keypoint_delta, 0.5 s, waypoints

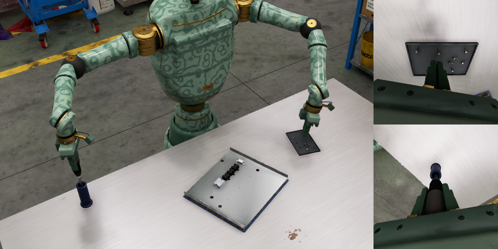R -466 1161 1193, 1 100 0, 0 0 -100, 29. L 437 1341 1512, -18 98 -9, 3 -9 -100, 2. Base. Camera 1380, -4 64 77, 100 5 0

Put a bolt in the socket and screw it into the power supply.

R538428512507500477507501534 L553515520419454454405451442 B500500500
